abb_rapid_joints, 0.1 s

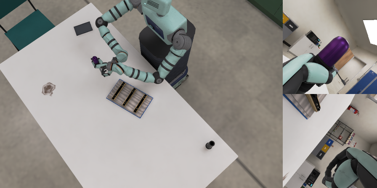R joints 82 32 -87 102 29 -104 56, 596 -49 178, 76 -60 -26, 62 78 0, 0, tips 15 33 90, 16 43 92, 5 36 58. L joints 55 15 -27 91 55 -26 90, 595 -91 352, 1 -99 14, -100 -1 -5, 0, tips 30 -53 87, 17 -28 65, 5 -26 63. Torso joints 221. Base. Camera 830 813 1909, -19 -29 -94, -76 64 -5
T_ROB_R: MoveAbsJ [82.1,32.3,-86.9,101.9,28.6,-103.7,56.4], vmax, fine, tool0;
T_ROB_R: g_MoveTo 0.0;
T_ROB_R: Set_thumb [14.6,33.0,90.4];
T_ROB_R: Set_index [15.8,43.4,92.1];
T_ROB_R: Set_middle [5.1,36.1,58.2];
T_ROB_L: MoveAbsJ [54.9,15.4,-26.6,90.7,55.4,-25.7,90.3], vmax, fine, tool0;
T_ROB_L: g_MoveTo 0.0;
T_ROB_L: Set_thumb [30.4,-53.3,86.6];
T_ROB_L: Set_index [16.5,-27.8,64.6];
T_ROB_L: Set_middle [4.6,-26.1,62.7];
Set_torso [221.1];
Set_base [0.0,0.0,0.0];

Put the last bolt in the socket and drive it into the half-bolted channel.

T_ROB_R: MoveAbsJ [82.1,32.2,-86.9,101.9,28.6,-103.7,56.4], vmax, fine, tool0;
T_ROB_R: Set_thumb [14.1,34.9,89.5];
T_ROB_R: Set_index [15.9,42.5,91.7];
T_ROB_R: Set_middle [5.0,36.3,57.8];
T_ROB_L: MoveAbsJ [55.1,15.4,-26.5,90.8,55.3,-26.2,90.6], vmax, fine, tool0;
T_ROB_L: Set_thumb [28.1,-63.2,80.2];
T_ROB_L: Set_index [18.0,-36.8,40.8];
T_ROB_L: Set_middle [4.9,-39.1,46.8];
Set_base [0.0,0.1,0.0];
